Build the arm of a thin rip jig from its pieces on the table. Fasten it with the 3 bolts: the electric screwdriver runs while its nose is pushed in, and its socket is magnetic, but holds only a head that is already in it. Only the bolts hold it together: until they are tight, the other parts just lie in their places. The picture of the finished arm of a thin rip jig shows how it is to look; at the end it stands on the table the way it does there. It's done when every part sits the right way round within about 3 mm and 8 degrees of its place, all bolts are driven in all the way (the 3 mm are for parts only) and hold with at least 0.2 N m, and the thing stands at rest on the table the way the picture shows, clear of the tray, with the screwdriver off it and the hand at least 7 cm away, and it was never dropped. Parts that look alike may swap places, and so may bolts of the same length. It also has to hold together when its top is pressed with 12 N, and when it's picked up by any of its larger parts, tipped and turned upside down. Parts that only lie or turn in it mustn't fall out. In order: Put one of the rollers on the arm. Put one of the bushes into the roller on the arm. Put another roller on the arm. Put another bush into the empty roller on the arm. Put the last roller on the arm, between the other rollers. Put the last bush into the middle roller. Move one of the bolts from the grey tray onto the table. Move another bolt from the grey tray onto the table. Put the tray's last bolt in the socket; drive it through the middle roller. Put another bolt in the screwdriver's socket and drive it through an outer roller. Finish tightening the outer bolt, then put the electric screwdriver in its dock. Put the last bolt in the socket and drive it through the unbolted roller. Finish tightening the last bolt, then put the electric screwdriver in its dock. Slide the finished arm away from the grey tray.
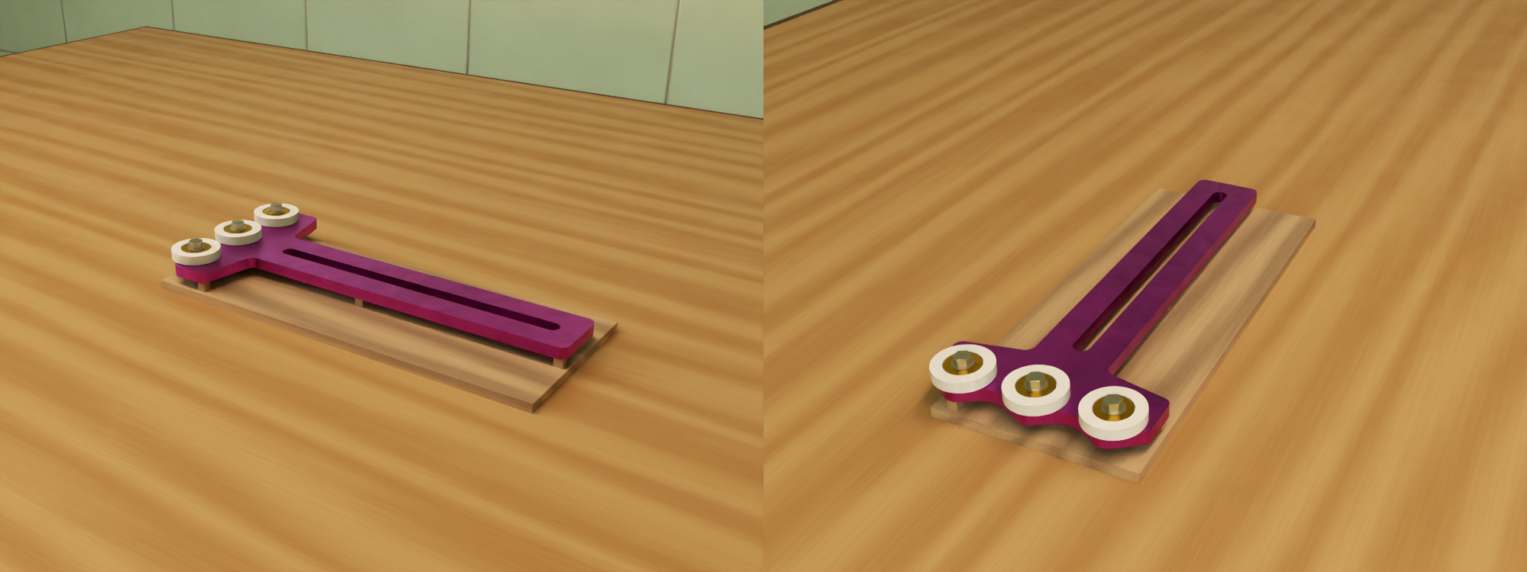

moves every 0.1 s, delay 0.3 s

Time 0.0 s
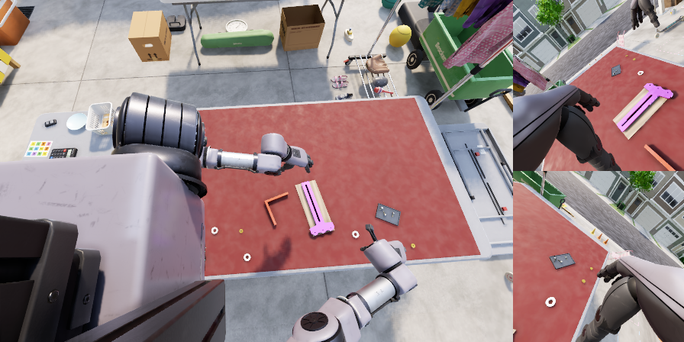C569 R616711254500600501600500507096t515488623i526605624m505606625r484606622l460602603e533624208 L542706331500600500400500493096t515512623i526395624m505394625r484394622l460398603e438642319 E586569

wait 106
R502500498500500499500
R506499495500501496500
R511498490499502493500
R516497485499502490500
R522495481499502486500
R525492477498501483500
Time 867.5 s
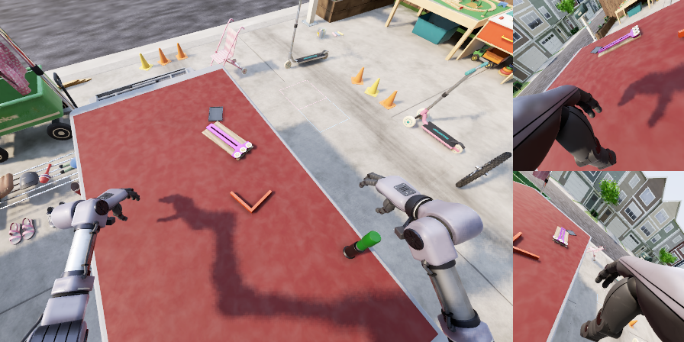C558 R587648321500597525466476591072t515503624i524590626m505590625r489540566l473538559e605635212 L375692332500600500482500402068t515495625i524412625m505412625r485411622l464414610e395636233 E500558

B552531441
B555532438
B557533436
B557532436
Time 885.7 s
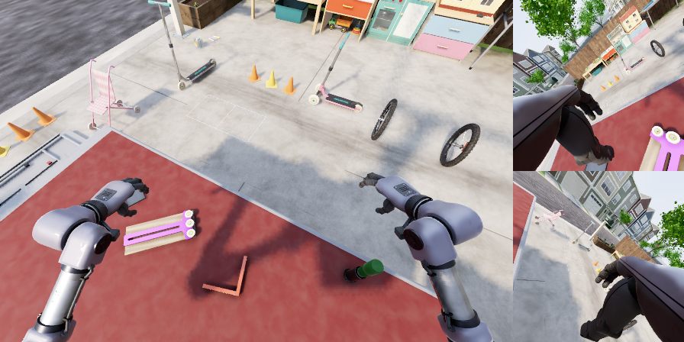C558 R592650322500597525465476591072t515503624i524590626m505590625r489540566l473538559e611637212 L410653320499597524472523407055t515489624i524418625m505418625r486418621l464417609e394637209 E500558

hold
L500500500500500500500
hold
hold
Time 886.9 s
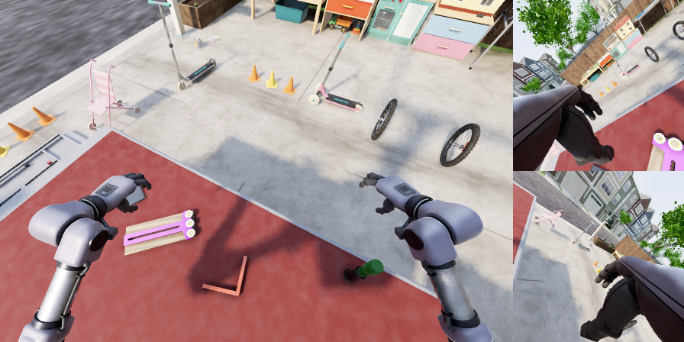C558 R592650322500597525465476591072t515503624i524590626m505590625r489540566l473538559e611637212 L412649321500596526467525409055t515489624i524418625m505418625r486418621l464417609e394637211 E500558

done
